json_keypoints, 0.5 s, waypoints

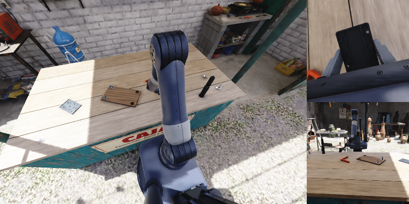R 461 -151 844, 12 -67 -73, -99 -6 -11, 66. Base. Camera 9 131 1469, 54 -18 -82, -31 -95 0
{"arm": {"points": [446.6, -70.9, 931.7, 503.6, -148.7, 848.3, 418.5, -153.6, 838.8]}, "base": [0.0, 0.0, 0.000]}

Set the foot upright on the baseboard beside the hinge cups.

{"arm": {"points": [444.8, -109.8, 965.8, 498.0, -158.9, 862.9, 423.4, -154.3, 850.1]}, "base": [0.1, 0.0, 0.000]}
